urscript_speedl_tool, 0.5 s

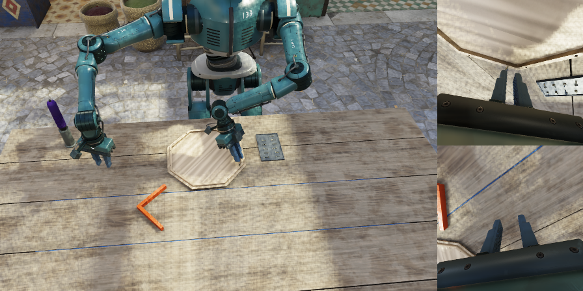R -412 952 768, 0 100 0, -97 0 26, 30. L 80 1008 842, 36 87 -34, 60 7 80, 13. Base. Camera 1064, 0 75 67, 100 0 0

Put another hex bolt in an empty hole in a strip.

speedl(in_tool([0.000, 0.000, 0.000, 0.00, 0.00, 0.00]), a=5) # right
rq_move(186) # right
speedl(in_tool([-0.033, 0.131, -0.008, 0.30, 1.01, -0.78]), a=5) # left
rq_move(200) # left
set_base([0.000, 0.000, 0.000])
